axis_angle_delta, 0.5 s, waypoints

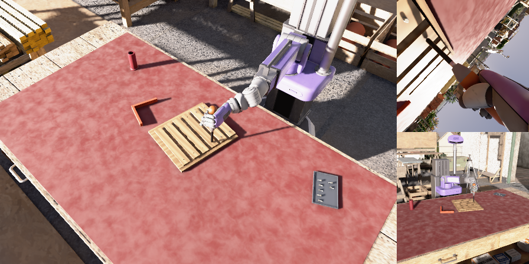R 752 -41 160, 42 -90 -13, 87 44 -23, 0, tips 36 65 102, 19 32 74, 6 29 74, -8 26 69, -20 27 69. Base. Camera 1391 502 1092, -48 -41 -77, -64 77 0

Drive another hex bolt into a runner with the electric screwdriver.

position: 0.1 0.0 -0.3; rotation: -0.99 0.05 0.09 0.4; thumb: -0.3 0.4 -0.2; index: 0.1 -0.2 -1.2; middle: 0.0 -0.1 -0.2; ring: 0.0 0.3 -1.6; little: 0.4 0.0 -1.7
base: 0.0 0.0 0.0
